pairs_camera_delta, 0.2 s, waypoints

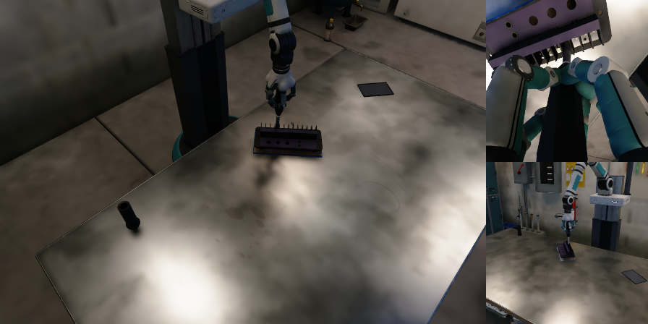R 135 -222 1213, 3 64 77, -19 -75 63, 21, tips 0 -19 143, 10 -14 141, 17 0 139, 9 18 137, -20 16 138. Base. Camera 973, -1 -65 -76

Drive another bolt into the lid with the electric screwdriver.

position x=-1 y=+2 z=+7 rotation rx=+0.7 ry=-0.1 rz=+0.1 grip=-15 thumb thumb_x=+2 thumb_y=+26 thumb_z=-20 index index_x=-27 index_y=+23 index_z=-29 middle middle_x=-29 middle_y=-11 middle_z=-20 ring ring_x=-8 ring_y=-30 ring_z=-13 little little_x=+37 little_y=-28 little_z=-21 | base forward=+0 left=+0 turn_left=+0.0
